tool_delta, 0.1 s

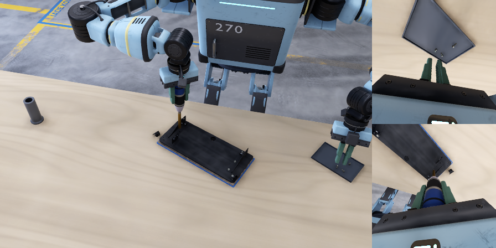R -18 778 861, 0 100 1, -94 0 -35, 35. L 511 908 708, -12 93 -35, 95 0 -33, 12. Base. Camera 959, 0 72 69, 100 -1 0

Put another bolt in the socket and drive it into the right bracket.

R500500501500500500490 L500500500 B500500500
